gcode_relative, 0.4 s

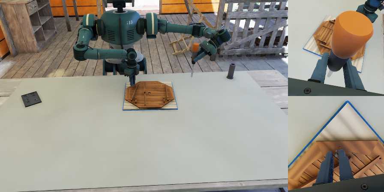R 325 67 45, 0 0 -100, -82 57 0, 12. L 406 442 247, 13 -79 -60, -99 -17 1, 29. Base. Camera 1610 95 793, -83 3 -55, 5 100 -1

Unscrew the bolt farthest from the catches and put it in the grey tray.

T1 G91 G1 X-0.1 Y0.0 Z0.0 A0.3 B-0.3 C-46.0 S11.6
T2 G91 G1 X0.0 Y0.0 Z0.0 A0.0 B0.0 C0.0 S0.1
